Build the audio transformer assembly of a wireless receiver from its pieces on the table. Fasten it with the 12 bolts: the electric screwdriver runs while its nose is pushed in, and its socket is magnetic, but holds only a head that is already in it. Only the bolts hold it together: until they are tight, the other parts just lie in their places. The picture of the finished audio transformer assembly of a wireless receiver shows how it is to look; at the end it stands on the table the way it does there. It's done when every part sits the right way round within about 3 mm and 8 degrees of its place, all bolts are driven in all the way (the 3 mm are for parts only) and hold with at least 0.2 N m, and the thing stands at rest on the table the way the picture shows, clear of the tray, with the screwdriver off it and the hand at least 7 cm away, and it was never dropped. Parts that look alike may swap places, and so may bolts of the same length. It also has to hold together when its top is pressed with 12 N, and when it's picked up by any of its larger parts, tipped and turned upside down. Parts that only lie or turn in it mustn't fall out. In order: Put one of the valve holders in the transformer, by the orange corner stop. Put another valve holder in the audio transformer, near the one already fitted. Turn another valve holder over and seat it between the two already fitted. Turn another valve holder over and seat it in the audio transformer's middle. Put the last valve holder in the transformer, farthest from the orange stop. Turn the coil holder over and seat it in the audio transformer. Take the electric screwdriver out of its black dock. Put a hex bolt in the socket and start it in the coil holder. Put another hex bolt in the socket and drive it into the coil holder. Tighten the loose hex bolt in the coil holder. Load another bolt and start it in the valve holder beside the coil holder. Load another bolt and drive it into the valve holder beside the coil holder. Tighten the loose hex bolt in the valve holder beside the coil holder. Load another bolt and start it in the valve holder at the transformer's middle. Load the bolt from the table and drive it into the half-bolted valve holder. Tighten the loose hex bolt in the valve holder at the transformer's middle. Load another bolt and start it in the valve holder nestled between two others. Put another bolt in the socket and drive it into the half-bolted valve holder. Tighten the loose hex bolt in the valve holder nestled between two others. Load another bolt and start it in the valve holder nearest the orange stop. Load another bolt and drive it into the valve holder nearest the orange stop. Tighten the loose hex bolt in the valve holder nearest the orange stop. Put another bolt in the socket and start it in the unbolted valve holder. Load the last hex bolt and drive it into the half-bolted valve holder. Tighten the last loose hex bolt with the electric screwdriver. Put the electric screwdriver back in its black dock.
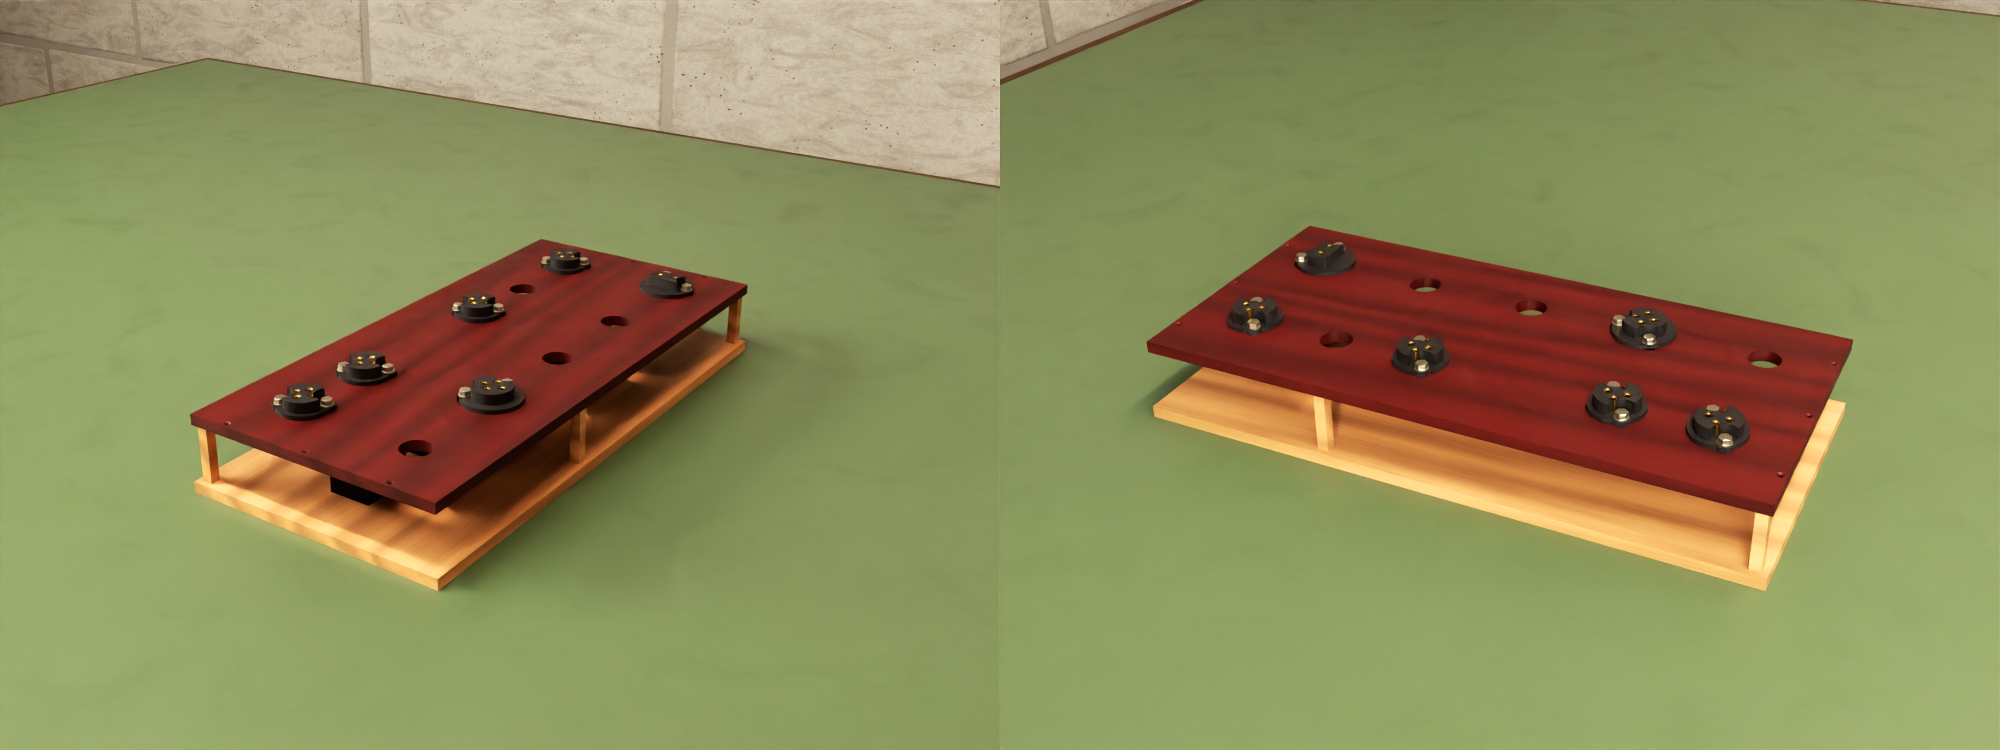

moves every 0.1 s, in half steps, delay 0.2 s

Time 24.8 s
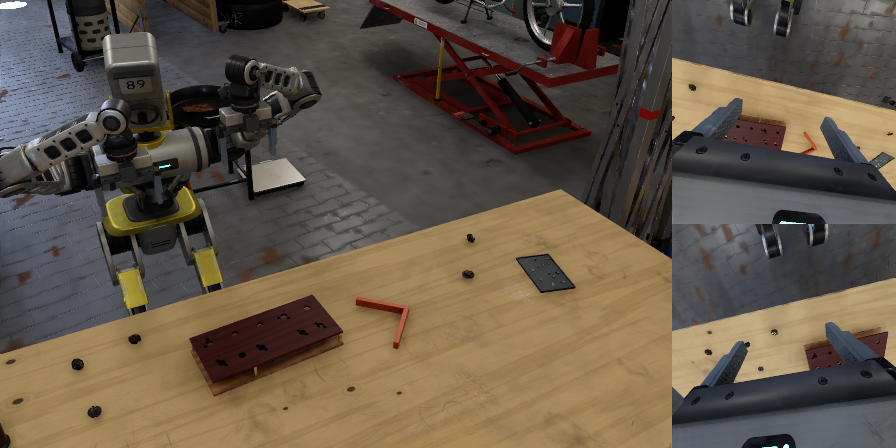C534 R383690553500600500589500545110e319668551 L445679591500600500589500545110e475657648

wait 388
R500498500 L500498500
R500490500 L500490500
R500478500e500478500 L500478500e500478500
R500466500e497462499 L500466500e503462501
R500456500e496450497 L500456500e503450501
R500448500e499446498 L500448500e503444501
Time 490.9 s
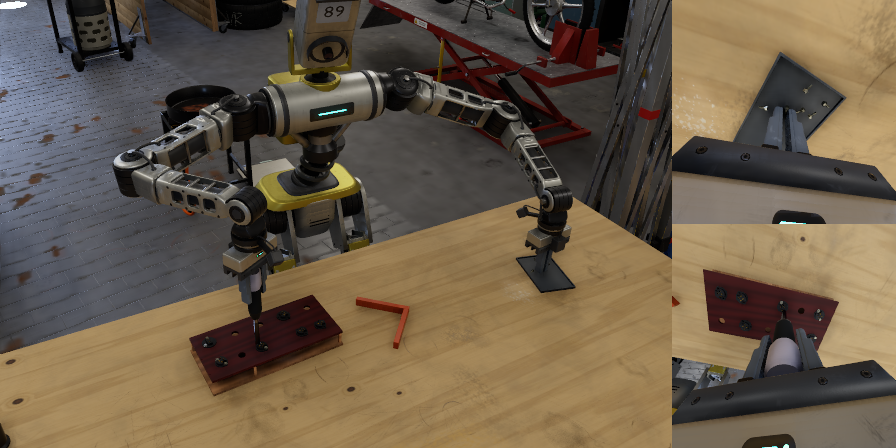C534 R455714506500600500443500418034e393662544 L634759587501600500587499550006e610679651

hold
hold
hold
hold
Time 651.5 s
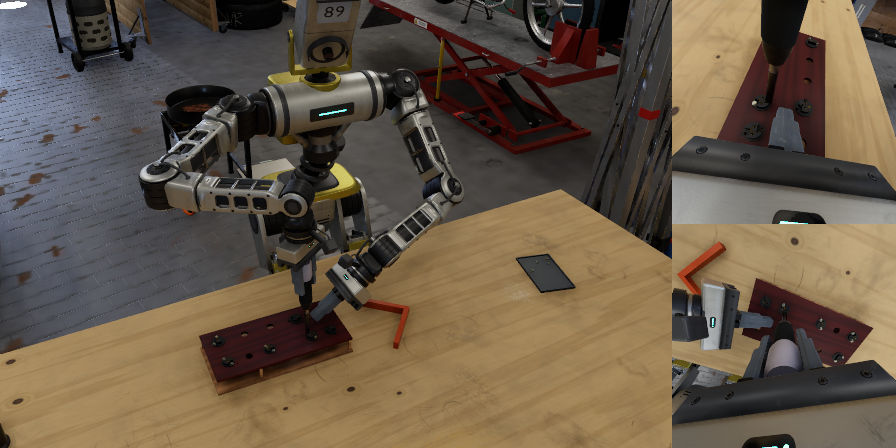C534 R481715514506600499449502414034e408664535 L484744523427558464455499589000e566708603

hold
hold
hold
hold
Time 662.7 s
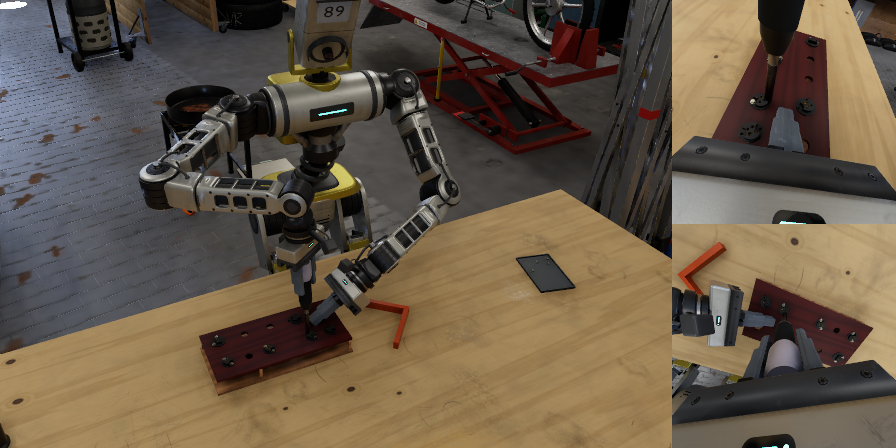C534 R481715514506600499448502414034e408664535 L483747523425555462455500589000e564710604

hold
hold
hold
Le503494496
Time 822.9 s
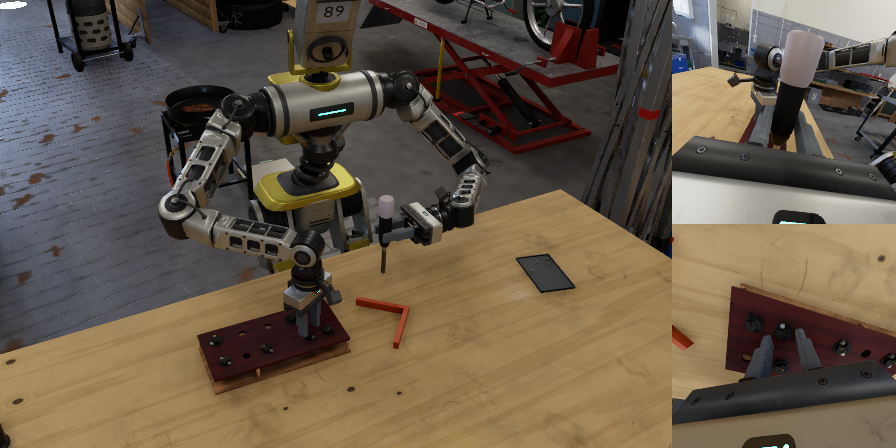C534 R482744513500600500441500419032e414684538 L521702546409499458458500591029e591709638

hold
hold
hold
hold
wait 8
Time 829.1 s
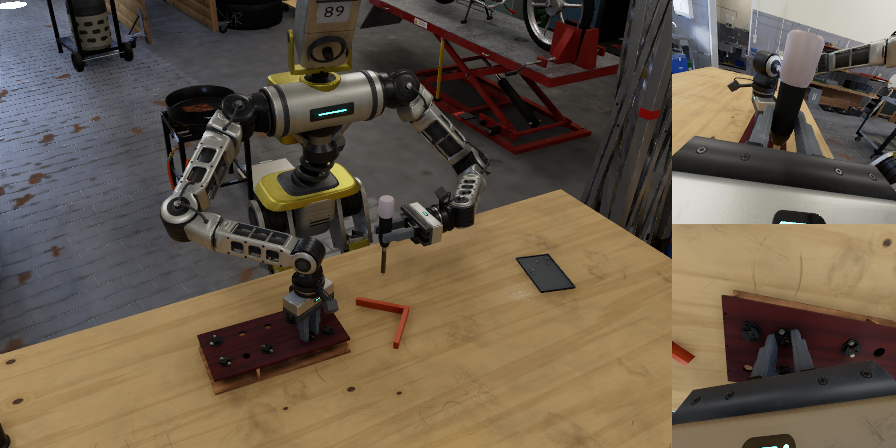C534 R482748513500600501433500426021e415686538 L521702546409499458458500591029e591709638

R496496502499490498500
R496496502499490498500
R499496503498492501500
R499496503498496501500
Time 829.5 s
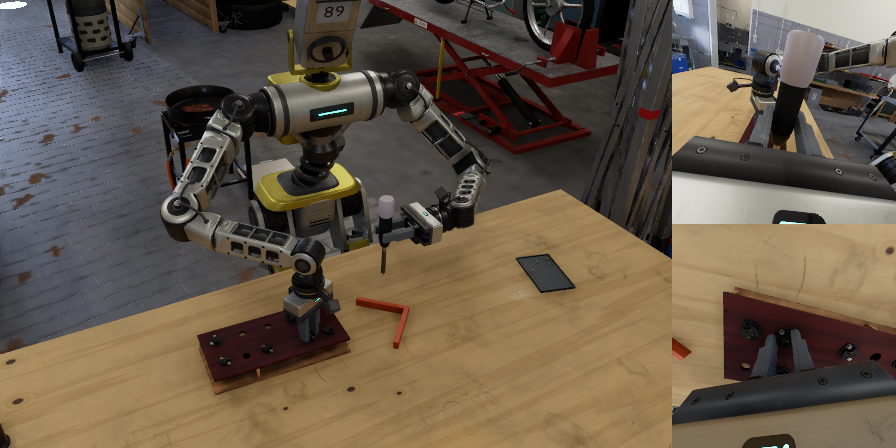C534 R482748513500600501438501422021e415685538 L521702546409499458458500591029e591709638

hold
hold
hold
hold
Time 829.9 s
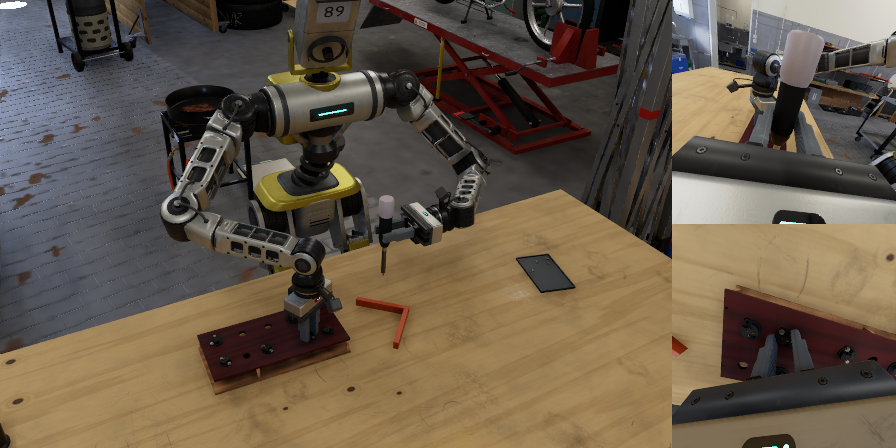C534 R482748513499600501441500419021e415685538 L521702546409499458458500591029e591709638

hold
hold
hold
hold
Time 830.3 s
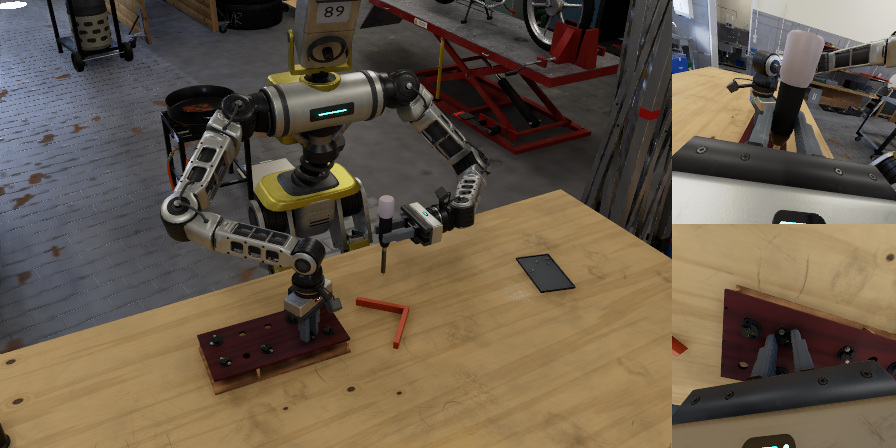C534 R482748513499600501441500419021e415685538 L521702546409499458458500591029e591709638

hold
hold
hold
hold
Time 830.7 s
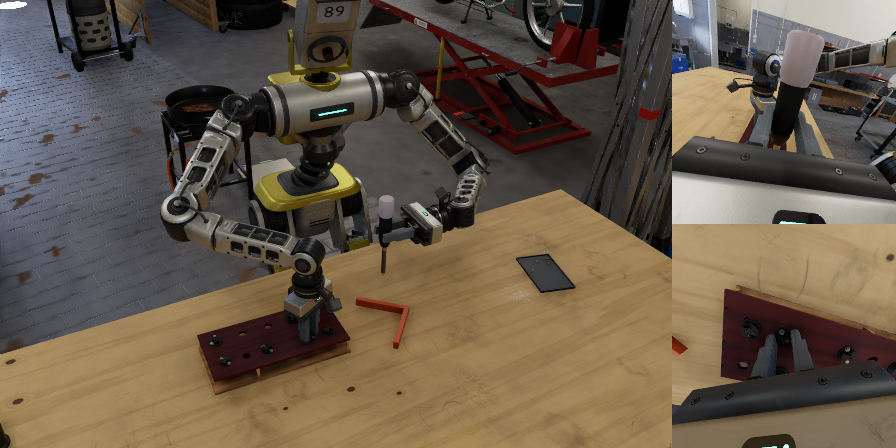C534 R482748513499600501441500419021e415685538 L521702546409499458458500591029e591709638

hold
hold
hold
hold
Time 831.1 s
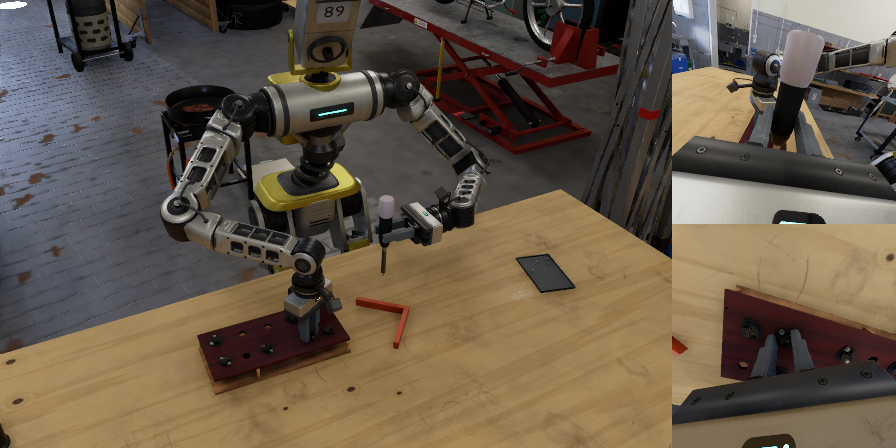C534 R482748513499600501441500419021e415685538 L521702546409499458458500591029e591709638

hold
hold
hold
hold
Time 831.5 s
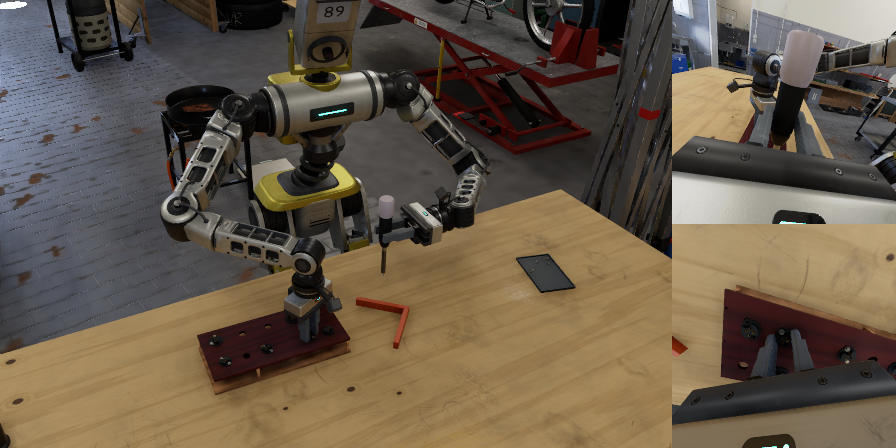C534 R482748513499600501441500419021e415685538 L521702546409499458458500591029e591709638

hold
hold
hold
R497496504500502500500
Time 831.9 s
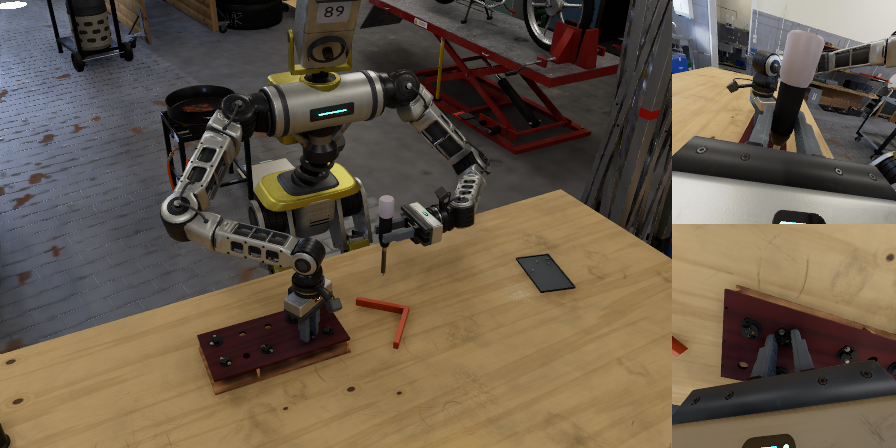C534 R482748513499600501441500419021e415685538 L521702546409499458458500591029e591709638

R498496505500504500500
hold
hold
R497496504
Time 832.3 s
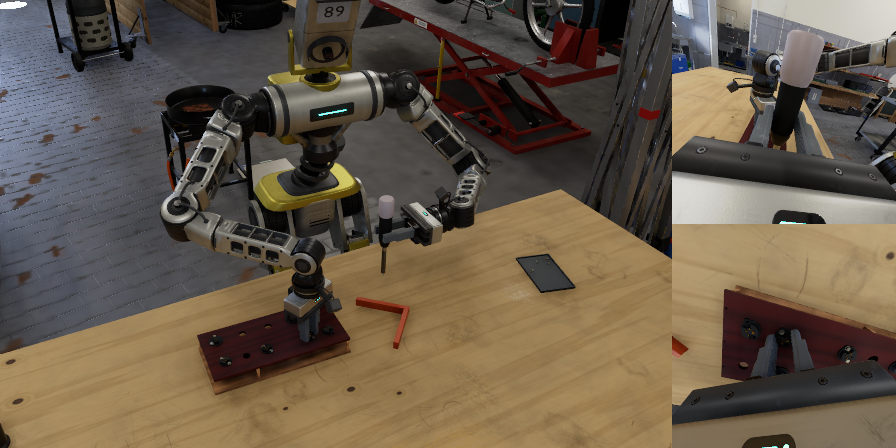C534 R482748513499600501440500420021e415685538 L521702546409499458458500591029e591709638

hold
hold
hold
hold
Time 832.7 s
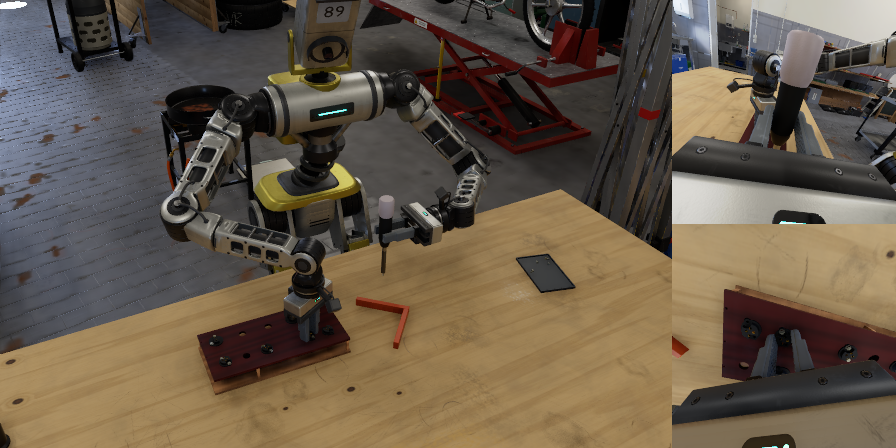C534 R482748513499600501439500420021e415685538 L521702546409499458458500591029e591709638

hold
hold
hold
hold
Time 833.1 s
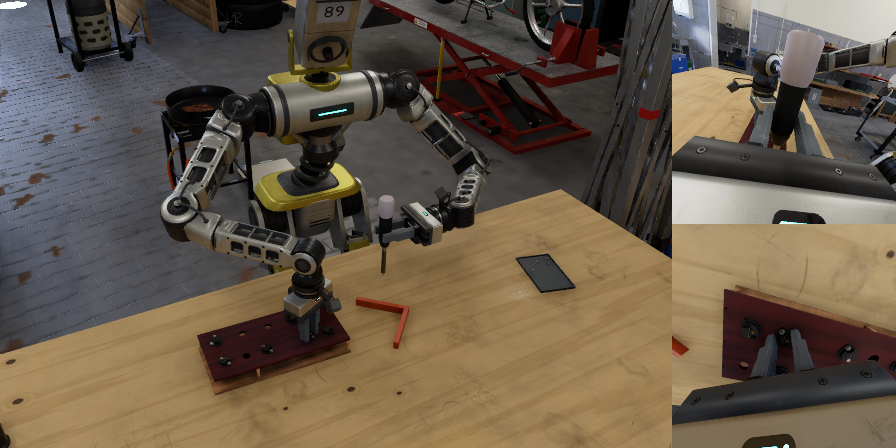C534 R482748513499600501440500420021e415685538 L521702546409499458458500591029e591709638

hold
hold
hold
hold
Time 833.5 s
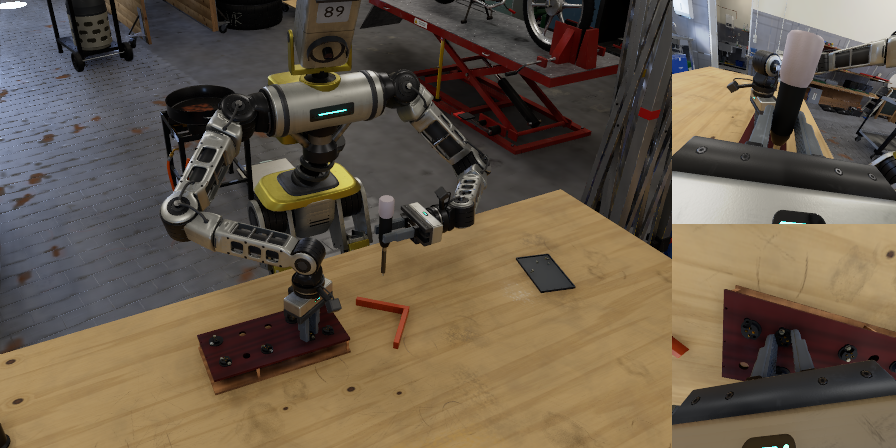C534 R482748513499600501439500420021e415685538 L521702546409499458458500591029e591709638

hold
hold
hold
hold
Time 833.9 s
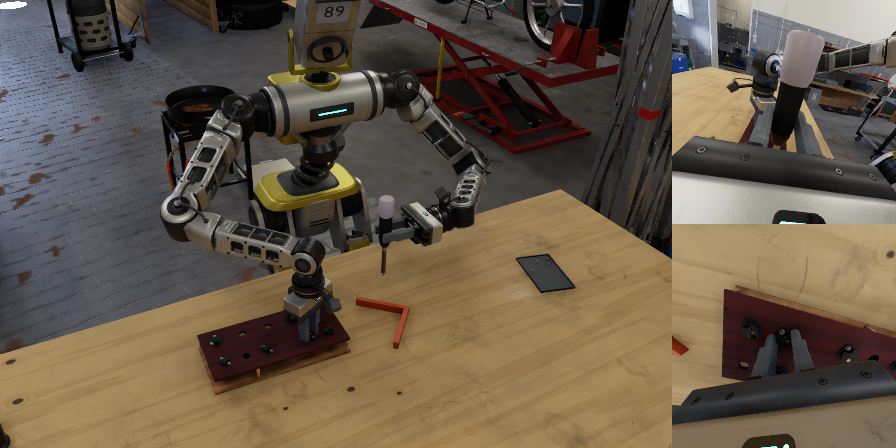C534 R482748513499600501440500420021e415685538 L521702546409499458458500591029e591709638

hold
hold
hold
hold
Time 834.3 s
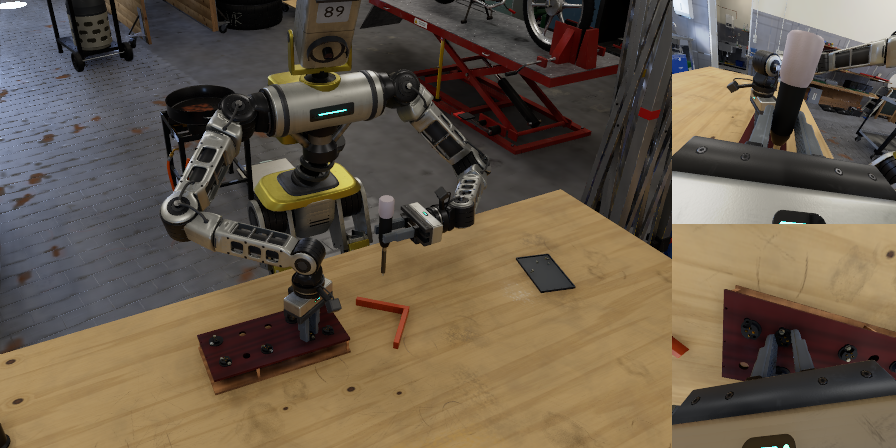C534 R482748513499600501440500420021e415685538 L521702546409499458458500591029e591709638

hold
hold
hold
hold
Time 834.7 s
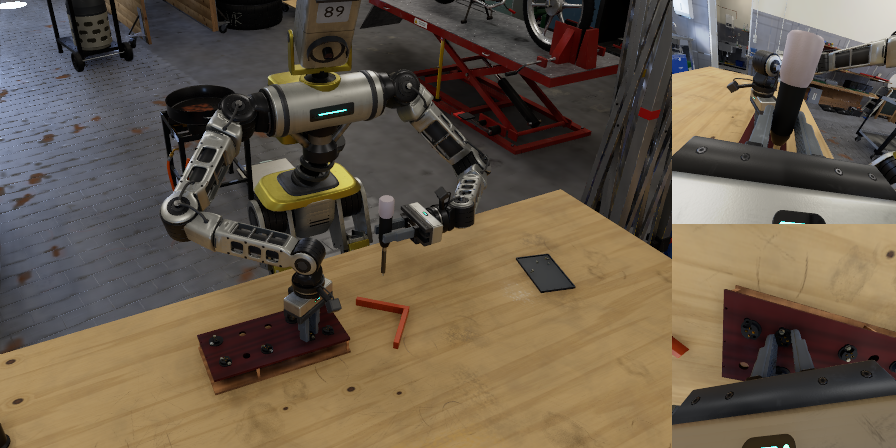C534 R482748513499600501440500420021e415685538 L521702546409499458458500591029e591709638

hold
hold
hold
hold
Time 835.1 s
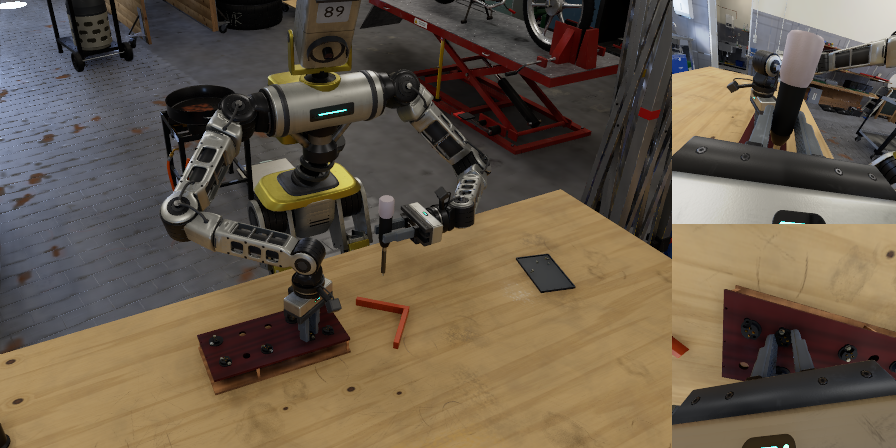C534 R482748513499600501440500420021e415685538 L521702546409499458458500591029e591709638

hold
hold
hold
hold
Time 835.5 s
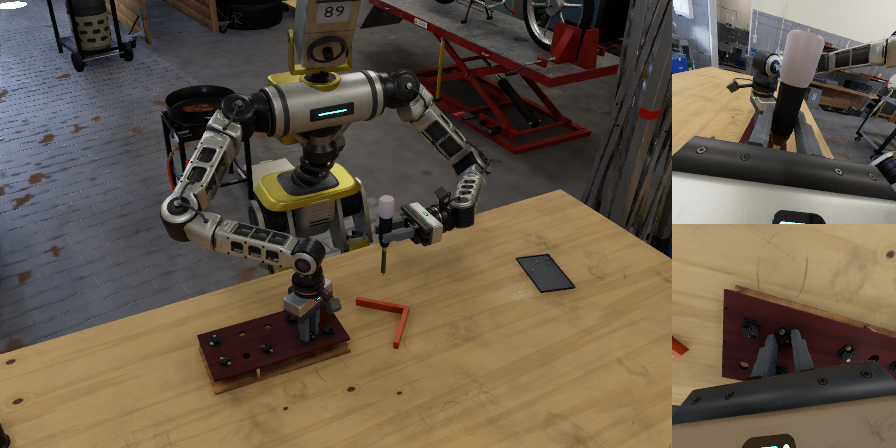C534 R482748513499600501439500420021e415685538 L521702546409499458458500591029e591709638

hold
hold
hold
hold
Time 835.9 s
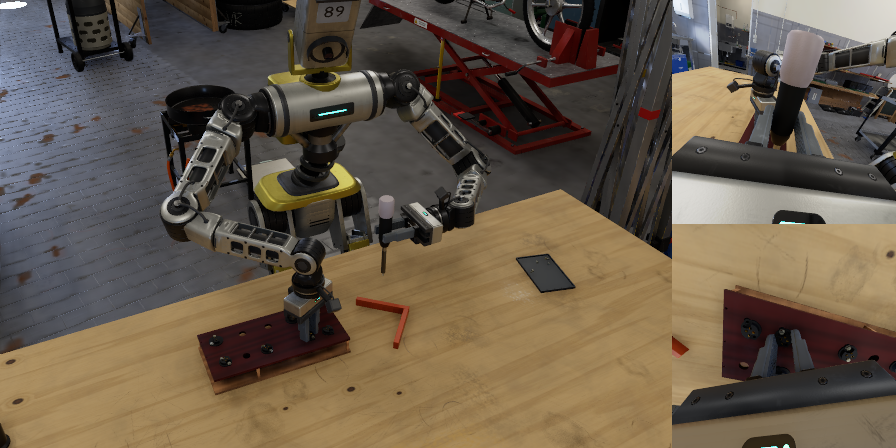C534 R482748513499600501439500420021e415685538 L521702546409499458458500591029e591709638

hold
hold
hold
hold
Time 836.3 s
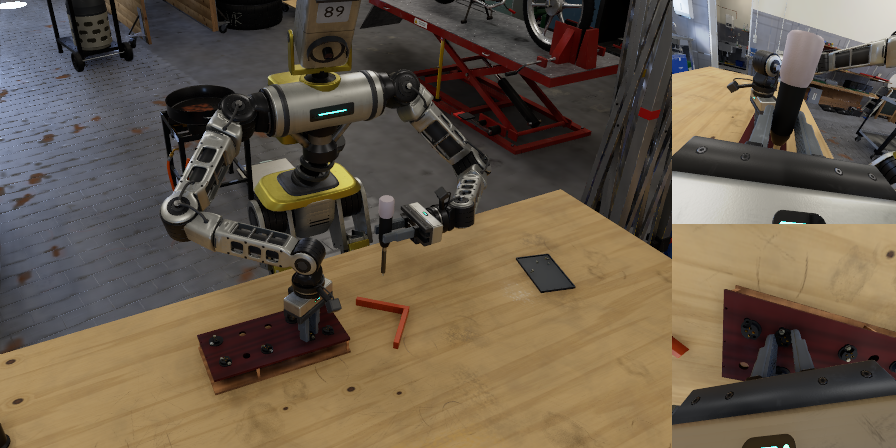C534 R482748513499600501439500420021e415685538 L521702546409499458458500591029e591709638

hold
hold
hold
hold
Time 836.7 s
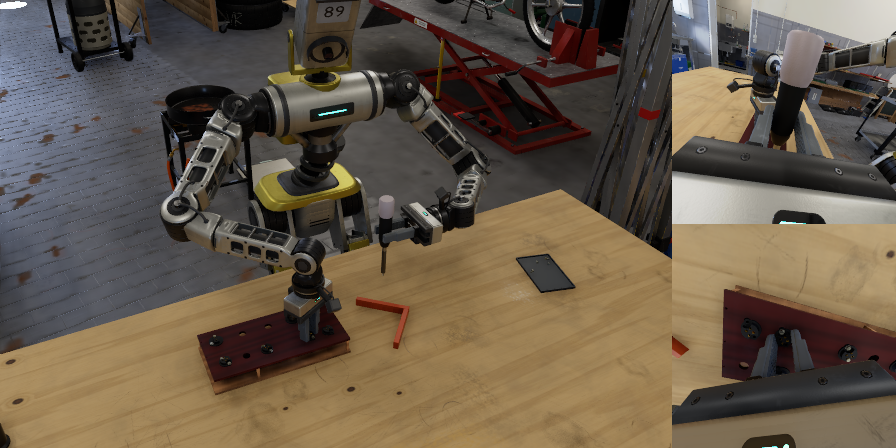C534 R482748513499600501440500420021e415685538 L521702546409499458458500591029e591709638

hold
R497496504499500498515
R497496504499500498508
hold
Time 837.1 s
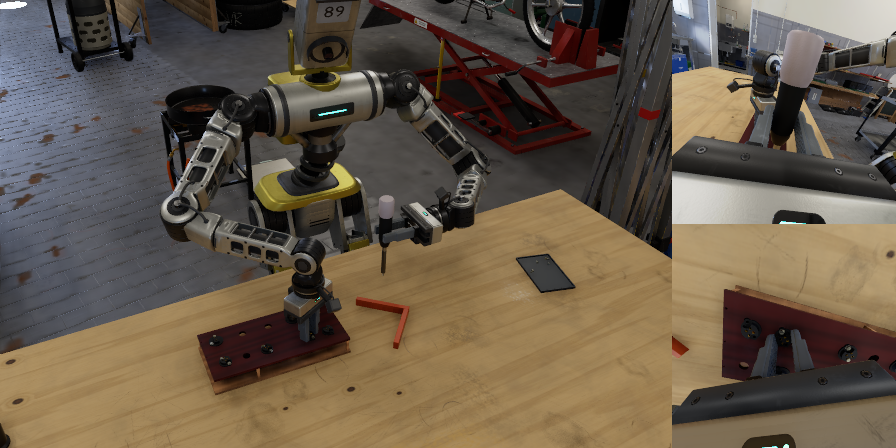C534 R482748513499600501440500420021e415685538 L521702546409499458458500591029e591709638

hold
hold
hold
hold
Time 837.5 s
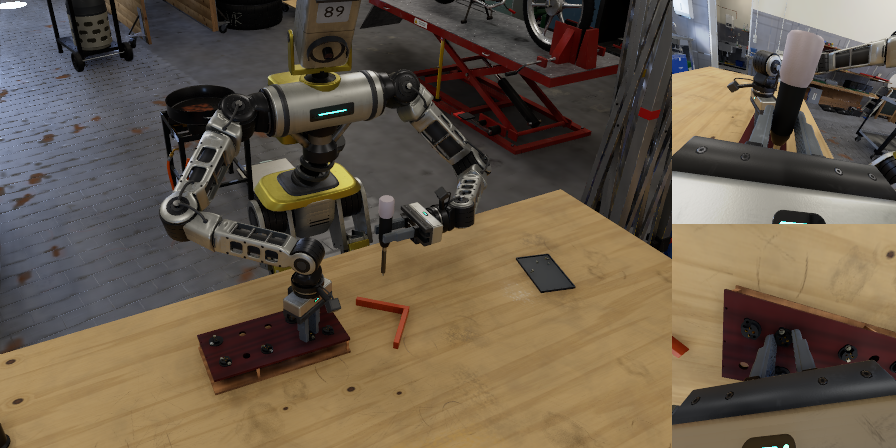C534 R482748513500600501440501420029e415685538 L521702546409499458458500591029e591709638

R499492503
R499488503
R502482504
R505474506
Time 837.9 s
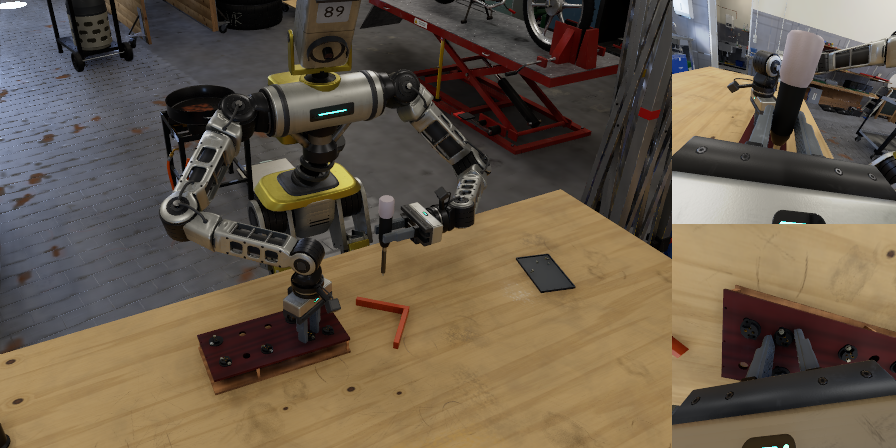C534 R482748513500600501440501420029e415685538 L521702546409499458458500591029e591709638

R515470512
R529474517498500501503
R537482520498498501500
R539494520
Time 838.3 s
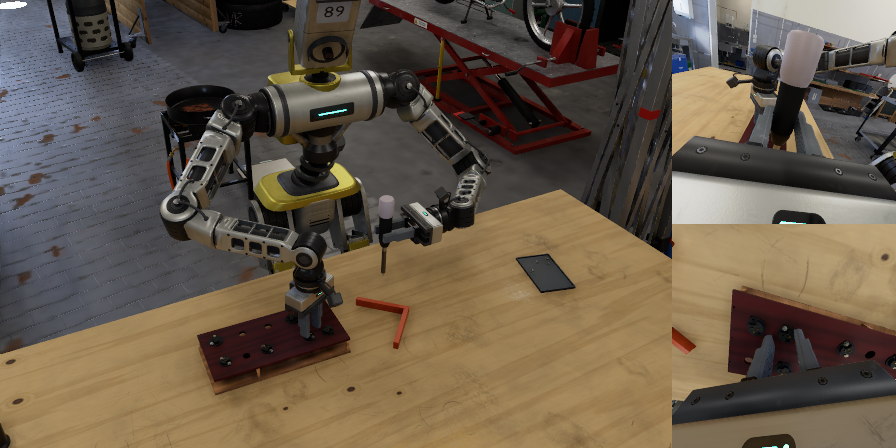C534 R484744514500600501439501420029e416684537 L521702546409499458458500591029e591709638

R529502517
R517504512499498498500
hold
R500498504
